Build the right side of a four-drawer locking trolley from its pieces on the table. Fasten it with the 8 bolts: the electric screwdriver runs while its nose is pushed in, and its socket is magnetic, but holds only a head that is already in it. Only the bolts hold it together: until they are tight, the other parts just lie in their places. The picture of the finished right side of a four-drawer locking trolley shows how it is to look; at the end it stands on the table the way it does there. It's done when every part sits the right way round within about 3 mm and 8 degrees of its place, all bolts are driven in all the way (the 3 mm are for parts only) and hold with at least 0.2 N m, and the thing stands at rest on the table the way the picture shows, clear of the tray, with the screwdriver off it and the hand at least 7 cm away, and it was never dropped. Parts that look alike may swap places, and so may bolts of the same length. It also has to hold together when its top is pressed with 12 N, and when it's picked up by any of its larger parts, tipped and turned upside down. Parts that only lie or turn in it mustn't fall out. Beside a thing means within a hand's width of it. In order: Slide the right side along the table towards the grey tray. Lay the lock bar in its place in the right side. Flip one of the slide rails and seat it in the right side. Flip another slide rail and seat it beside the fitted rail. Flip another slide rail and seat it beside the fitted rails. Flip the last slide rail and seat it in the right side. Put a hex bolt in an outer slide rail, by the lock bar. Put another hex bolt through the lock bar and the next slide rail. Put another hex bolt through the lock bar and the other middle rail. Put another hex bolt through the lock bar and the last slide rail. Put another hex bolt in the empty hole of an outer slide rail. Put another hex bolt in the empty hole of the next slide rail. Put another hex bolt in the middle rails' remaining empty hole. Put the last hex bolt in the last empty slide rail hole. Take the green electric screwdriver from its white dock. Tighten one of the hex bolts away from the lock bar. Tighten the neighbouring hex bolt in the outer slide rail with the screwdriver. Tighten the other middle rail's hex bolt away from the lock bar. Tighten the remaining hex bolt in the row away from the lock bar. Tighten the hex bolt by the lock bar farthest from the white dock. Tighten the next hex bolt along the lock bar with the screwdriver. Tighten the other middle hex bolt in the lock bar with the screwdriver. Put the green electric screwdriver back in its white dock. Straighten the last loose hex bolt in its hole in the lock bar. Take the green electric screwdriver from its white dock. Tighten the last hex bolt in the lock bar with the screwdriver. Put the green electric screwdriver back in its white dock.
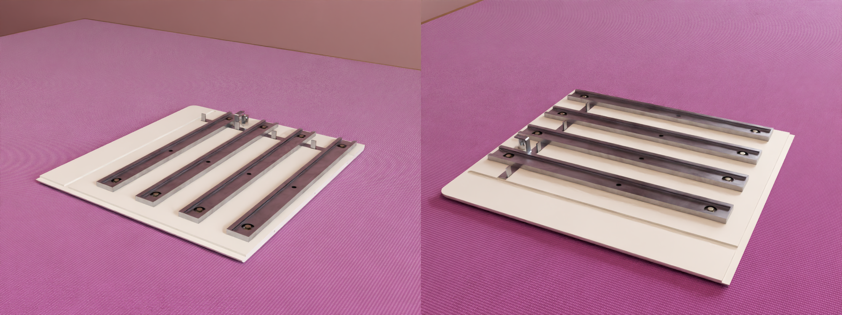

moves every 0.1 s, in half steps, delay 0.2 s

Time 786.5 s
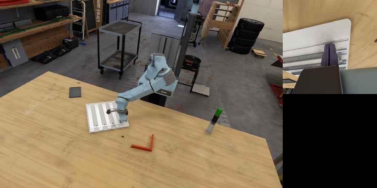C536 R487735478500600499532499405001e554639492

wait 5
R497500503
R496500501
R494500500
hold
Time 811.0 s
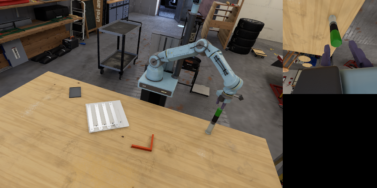C536 R653676467503600501481500598045e619602538

R502542499
R502544501
R499544498
R498538499
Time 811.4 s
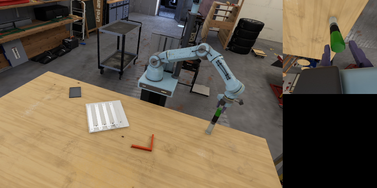C536 R654685467500600501481499598045e622608537

R500532500
R502522501
hold
hold
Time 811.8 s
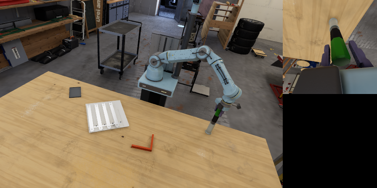C536 R654692467500600501481499598045e623611536

R500498500498500499460
R500500500500500500460
R500500500500500500460
R498500499500500500466
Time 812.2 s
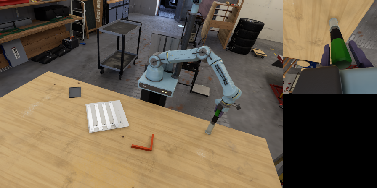C536 R654692467500600500482500598034e623611536

hold
hold
hold
hold
